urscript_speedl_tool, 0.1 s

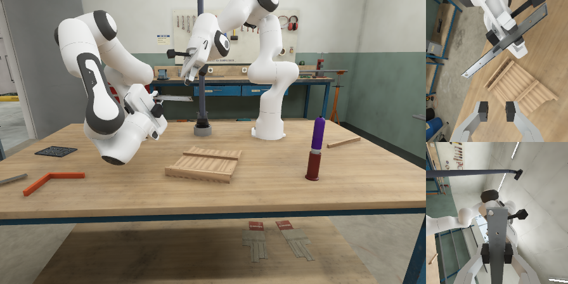R -203 149 906, 38 -57 73, -31 -82 -48, 18. L -88 91 953, -24 81 -53, -42 41 81, 24. Camera 1186, 0 33 94, 100 0 0

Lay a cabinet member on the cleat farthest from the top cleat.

speedl(in_tool([-0.085, 0.005, 0.055, -0.46, -0.04, 0.11]), a=5) # right
rq_move(255) # right
speedl(in_tool([0.023, -0.016, -0.021, 0.10, 0.09, 0.67]), a=5) # left
rq_move(179) # left
